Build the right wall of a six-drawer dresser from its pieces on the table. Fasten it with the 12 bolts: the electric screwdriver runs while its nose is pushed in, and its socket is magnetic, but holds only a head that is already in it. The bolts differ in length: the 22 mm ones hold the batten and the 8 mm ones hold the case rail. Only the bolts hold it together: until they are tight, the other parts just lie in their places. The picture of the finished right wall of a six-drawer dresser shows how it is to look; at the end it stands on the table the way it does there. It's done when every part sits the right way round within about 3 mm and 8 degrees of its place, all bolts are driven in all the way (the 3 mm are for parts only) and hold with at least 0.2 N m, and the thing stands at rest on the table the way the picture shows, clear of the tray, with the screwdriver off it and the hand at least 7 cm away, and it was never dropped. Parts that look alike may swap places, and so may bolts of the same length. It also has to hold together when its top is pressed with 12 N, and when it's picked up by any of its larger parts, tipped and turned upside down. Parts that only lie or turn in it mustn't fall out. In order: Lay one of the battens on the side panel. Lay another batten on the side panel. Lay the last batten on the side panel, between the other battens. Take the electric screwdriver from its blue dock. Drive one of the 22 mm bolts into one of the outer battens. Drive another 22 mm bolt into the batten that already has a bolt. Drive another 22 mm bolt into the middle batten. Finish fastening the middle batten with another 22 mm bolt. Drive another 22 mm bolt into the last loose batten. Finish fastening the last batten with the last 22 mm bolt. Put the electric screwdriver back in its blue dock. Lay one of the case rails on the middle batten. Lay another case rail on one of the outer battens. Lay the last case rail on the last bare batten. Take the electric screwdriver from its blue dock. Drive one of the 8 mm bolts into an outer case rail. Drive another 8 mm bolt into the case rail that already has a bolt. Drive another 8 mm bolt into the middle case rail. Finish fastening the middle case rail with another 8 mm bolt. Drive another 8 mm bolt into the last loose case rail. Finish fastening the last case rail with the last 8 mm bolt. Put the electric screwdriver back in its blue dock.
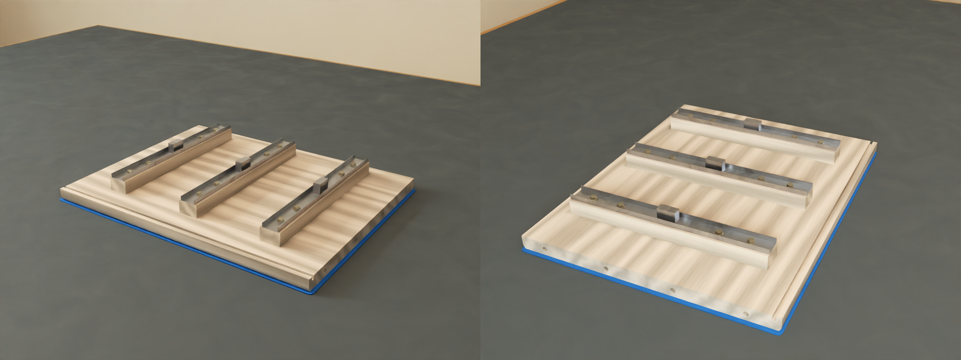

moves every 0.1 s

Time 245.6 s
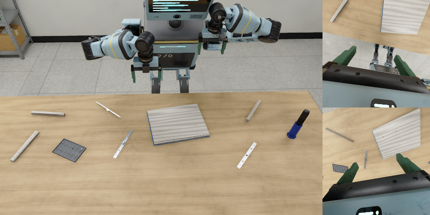C547 R484700482499600501600501503110e418672510 L565685521501600501400501498110e636659530

hold
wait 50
B500498500
B501494500
B503489500
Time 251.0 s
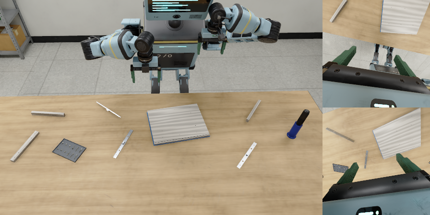C547 R483700482499600500600501503110e417672510 L564685521501600501400501498110e635659530

B504483500
B505478500
B506474501
B507470501
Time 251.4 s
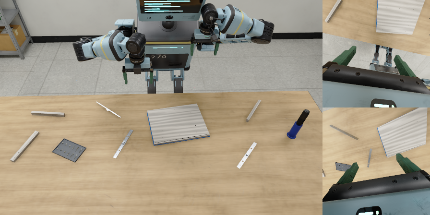C547 R473700479499600500600501503110e409671508 L554685518501600501400501498110e626659528

B507467501
B507465500
B508464500
B508464500
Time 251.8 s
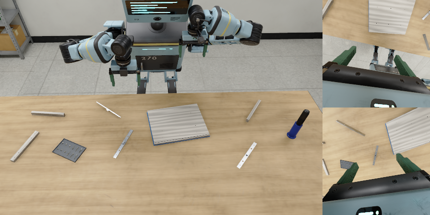C547 R458700475499600500600501503110e394672504 L538685515501600501400501498110e611659524

B508464501
B508465501
B507468501
B506470500
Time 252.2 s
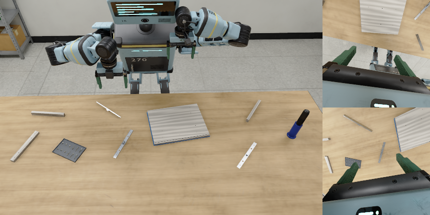C547 R443700471499600501600501503110e379672500 L524685511501600501400501498110e597659521

B506474500
B505477500
B504482501
B503488500
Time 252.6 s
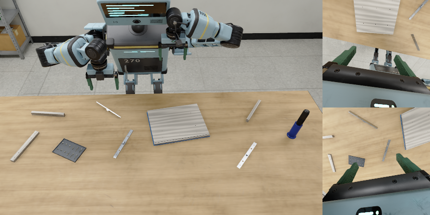C547 R434700469500600501600500503110e369672497 L514685509501600501400501498110e587659518

B502493500
hold
hold
hold
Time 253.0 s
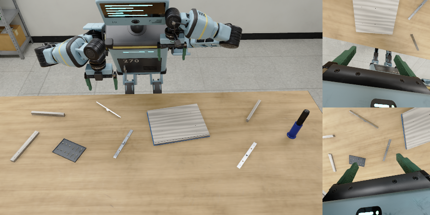C547 R433700469499600501600501503110e367672497 L514685508501600501400501498110e585659518

hold
hold
hold
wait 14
R498501501500501500500
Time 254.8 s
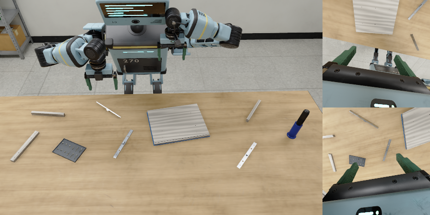C547 R433700469499600501600501503110e367672497 L514685508501600501400501498110e585659518

R491507505500504500500e488498507
R481513510500509500500e477496516
R472518515500514500500e468494524
R465522519500518500460
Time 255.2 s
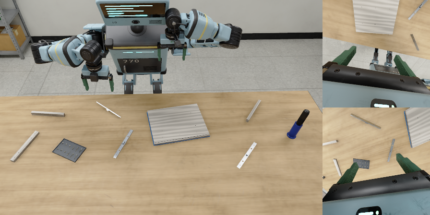C547 R426705472499600501600501491110e359670503 L514685508501600501400501498110e585660518

R462522521500519499460e461509529
R462526523501519500460
R462526523500519500460
R462528523500520500467
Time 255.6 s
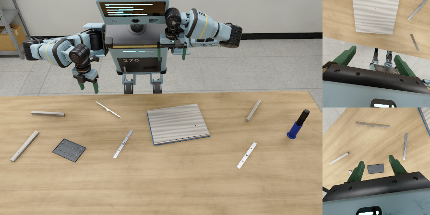C547 R410716482500600500593500463063e343676516 L514685508501600501400501498110e585659518

R461527522500520500500
R460528521501519500500
R460528520501519500500
R460527520500519500500
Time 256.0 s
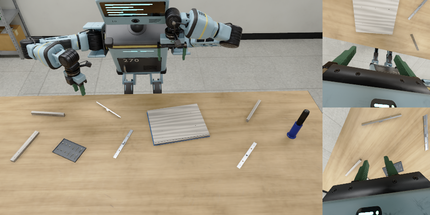C547 R393728491500600501578500437044e330686534 L514685508501600501400501498110e585659518

R460526520500520501500
R460526520500520501500
R461527520500519500500
R461527521500519500500e493518551
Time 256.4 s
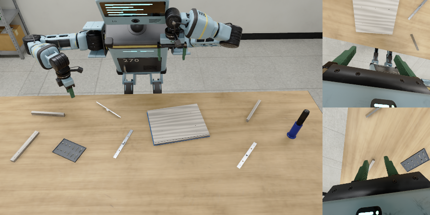C547 R376739499500600500557500418044e323693555 L514685508501600501400501498110e585659518

R460526522500520500500
R460524522500519500500e500515550
R459525522500519501500 Le500498500
R460527521500519500500e506510544
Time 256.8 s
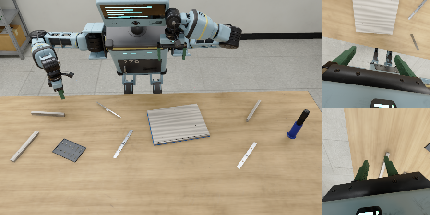C547 R359751509500600500530500405044e323699577 L514685509501600501400501498110e585660517

R461527521500520500500 Le501497501
R464527521501519500500e509510534
R468524518500517501500 Le501496501
R473522516500514501500e508508521
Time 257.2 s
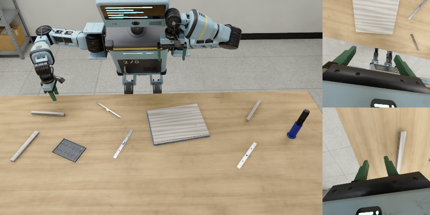C547 R343762517501600501503501400044e327701592 L514685509501600501400501498110e585660518

R481518509500510501500 Le501496501
R491517505500505500500e502506505
R497509501 Le501497501
Re501504501
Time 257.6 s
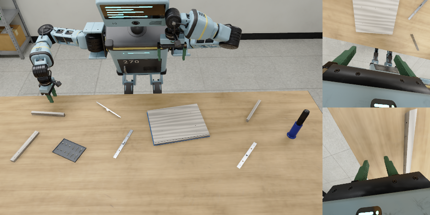C547 R338769520501600501493501400044e328702596 L514685508501600501400501498110e585660518

hold
R500500500
hold
hold
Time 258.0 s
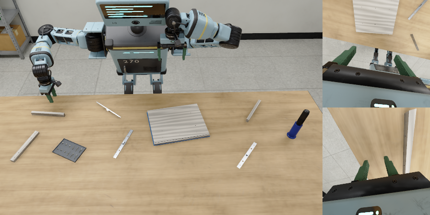C547 R338769520500600500493500400044e328702596 L514685508501600501400501498110e585660518

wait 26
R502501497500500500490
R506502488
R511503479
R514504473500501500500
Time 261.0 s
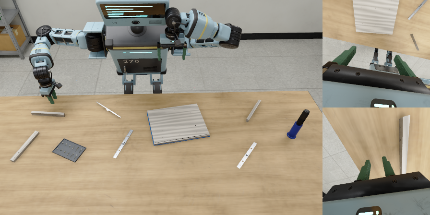C547 R340769515500600500494500400034e326702590 L514685509501600501400501498110e585660518

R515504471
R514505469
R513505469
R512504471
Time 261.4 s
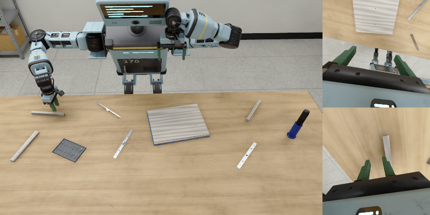C547 R346771502500600501493501400034e323700574 L514685508501600501400501498110e585660518

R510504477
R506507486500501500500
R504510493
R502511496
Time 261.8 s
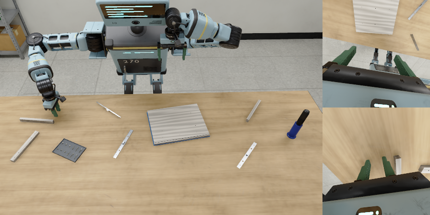C547 R350775495500600501492501400034e323699565 L514685508501600501400501498110e585660518

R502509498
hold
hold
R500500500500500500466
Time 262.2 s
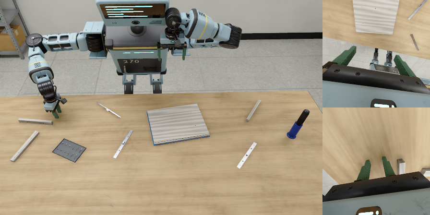C547 R350777494500600501492501400034e323699564 L514685508501600501400501498110e585660518

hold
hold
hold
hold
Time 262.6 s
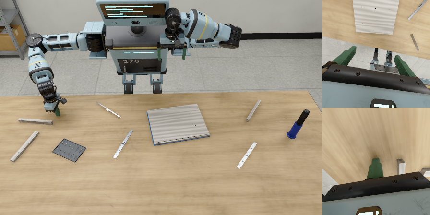C547 R350777494500600501492501400000e323699563 L514685508501600501400501498110e585660518

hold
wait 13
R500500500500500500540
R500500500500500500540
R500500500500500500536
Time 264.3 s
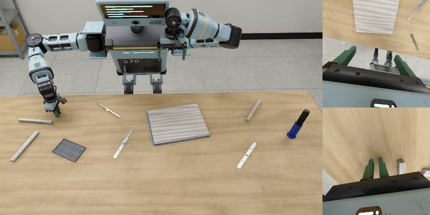C547 R350777494500600501492501400022e323699563 L514685508501600501400501498110e585660518

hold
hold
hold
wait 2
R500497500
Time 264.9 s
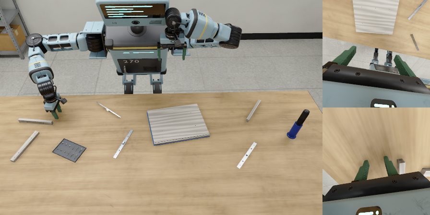C547 R350777494500600501492501400044e323699563 L514685508501600501400501498110e585660518

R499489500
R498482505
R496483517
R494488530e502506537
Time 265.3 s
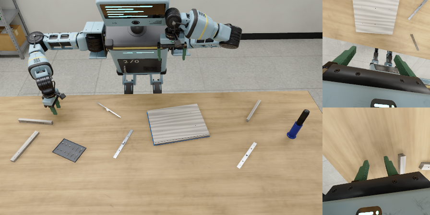C547 R349770499500600501492501400044e323699569 L514685508501600501400501498110e585660518

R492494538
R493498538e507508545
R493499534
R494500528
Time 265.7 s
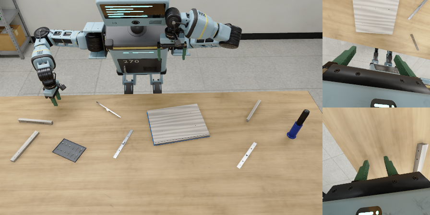C547 R346769514500600500492500400044e325702587 L514685509501600501400501498110e585660518

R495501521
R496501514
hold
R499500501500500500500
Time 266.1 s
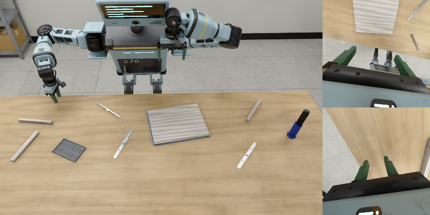C547 R344769519500600501492501400044e327702594 L514685508501600501400501498110e585660518

R500500500
hold
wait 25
R497500498
R489499493
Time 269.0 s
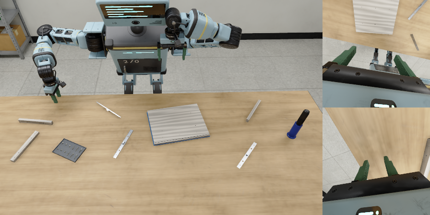C547 R344769519500600501492501400044e327702594 L514685508501600501400501498110e585660518

R480499487500501500500
R472498481
R468498477500501500500e495501481
R471499478
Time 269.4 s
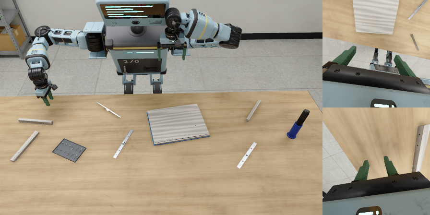C547 R333769512501600501491501400044e325701588 L514685508501600501400501498110e585660518

R477499482500501500500
R482500487
R488500492
R494500496
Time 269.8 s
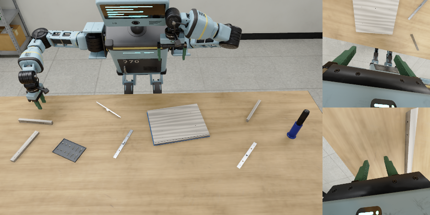C547 R325769506501600501490501401044e324701582 L514685508501600501400501498110e585660518

hold
hold
hold
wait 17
R501501496500500500490
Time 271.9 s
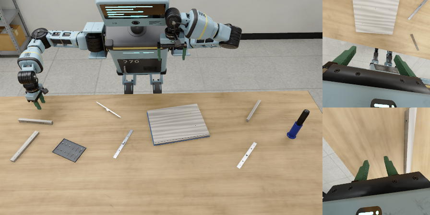C547 R325769505501600501490501401044e324701582 L514685508501600501400501498110e585660518

R502501487
R504502478
R506504471
R507505468
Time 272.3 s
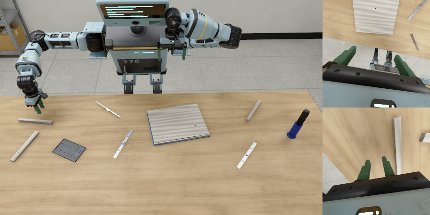C547 R327770495501600501490501401034e323700573 L514685508501600501400501498110e585660518

R507504468
R506504470
R505503474
R504504479
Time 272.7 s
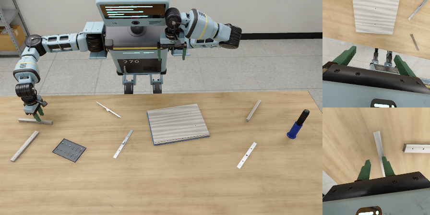C547 R329772483501600501490501401034e323698559 L514685508501600501400501498110e585660518

R502507487
R500510494
R500511497
R500510499
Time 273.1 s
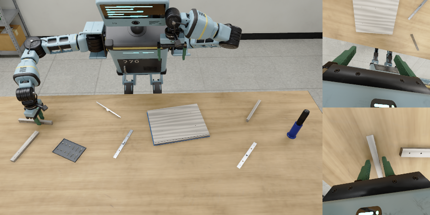C547 R329776480501600501490501401034e323699555 L514685508501600501400501498110e585660518

hold
hold
R500500500500500500466
hold
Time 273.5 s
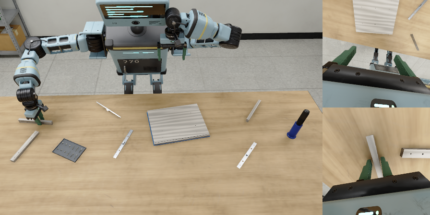C547 R329777480501600501490501401019e323699554 L514685508501600501400501498110e585660518

hold
hold
hold
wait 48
R501492499 L495505494501501502500
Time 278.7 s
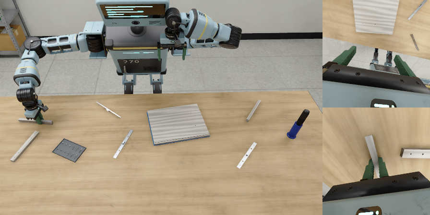C547 R329776480501600501490501401014e323699554 L514685508501600501400501498110e585660518

R502480498 L489513486502503505500
R512472495499505498500 L484521478503505508500
R526471492499512495500 L480525473503506510460
R539477489499518493500 L476527469504507512460
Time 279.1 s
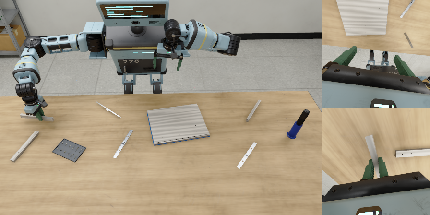C547 R337765478505600499478500403014e323698555 L506694498488599506401488505100e583667512

R549485487499521491500 L474528466504507513460
R553491488499522490500 L472528465503507513460
R554493488499522490500e503495486 L471528466503507513466e489525484
R553493487500523489500 L470528467503507514500
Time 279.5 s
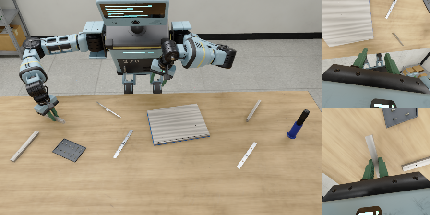C547 R360760472518598494448504415014e324697549 L494706484471594514406469514045e579679504

R550493486501523489500 L471527467502507514500
R550494487502522489500e505497481 L471527468502506514500
R553493488502522489500 L471525468501506514500
R554492487502522488500 L471526467501506514500
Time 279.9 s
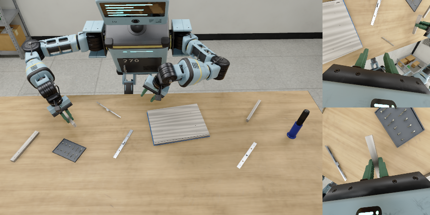C547 R382758466531594489424517437014e327695541 L482718470454586521416450522045e572691498

R553493487503521488500e508496477 L472528466501506514500
R552492486505521488500 L472529466501506514500
R552493485505521488500 L473529469500505514500
R554493487506521487500e513497473 L473527476500504512500
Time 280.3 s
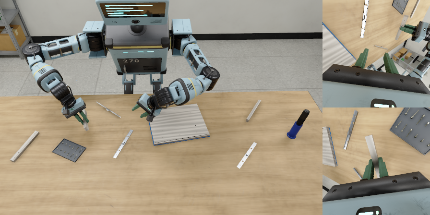C547 R405755460543589483413535465014e331694530 L470730456439575527430434527045e561703493

R556492489506520486500 L473525486500503508500e477518493
R555490488507520486500 L477521495500502505500
R553490486508520486500 L483516501
R551492485508519486500e521497472 L491511503
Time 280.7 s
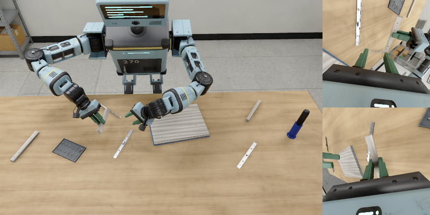C547 R428751454554581478417555496014e339693518 L461739455436571529435429529045e553710491

R552494487508518486500
R548495488508517487500
R543495489508515488500
R534494491506512490500e518498483 L500500500
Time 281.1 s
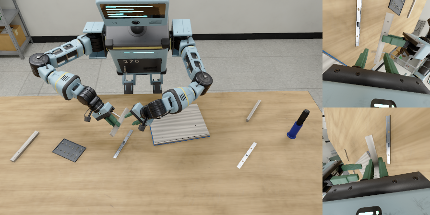C547 R448749450563573474430568522014e348693507 L461739455436571529435429529045e552710491

R526496494505509493500
R515498497502505496500
R505500499501502498500
hold
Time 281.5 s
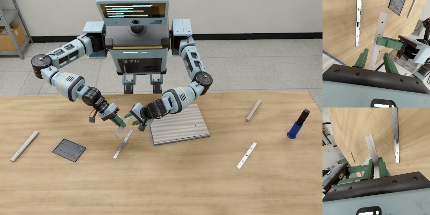C547 R454748448565571472435571528014e352693503 L461739455436571529435429529045e552710491

hold
hold
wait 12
L500500500500500500491
L496505502
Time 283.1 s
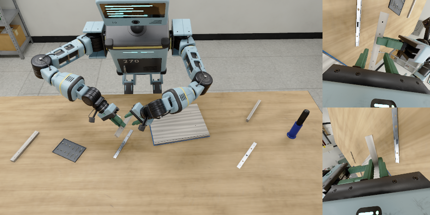C547 R454748448565571472435571528014e352693503 L461739455436571529435429529038e552710491

L491511504
L489513505501500499500
L491510504
L492509503
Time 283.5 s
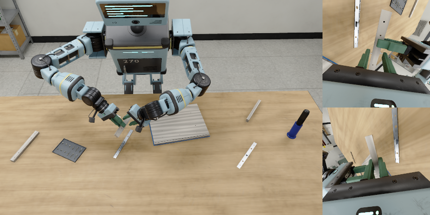C547 R453748448565571472435571528014e352693503 L457744456436571530435430528036e550712491

L493509502
L495506501
hold
hold
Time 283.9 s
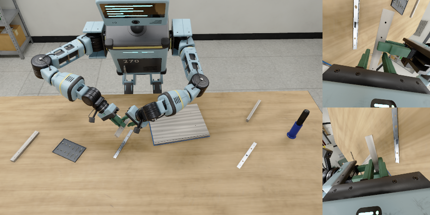C547 R454748448565571472435571528014e352693503 L455746457436571530435430528036e548714491

L500500500500499500464
hold
L500500501500500500500
hold
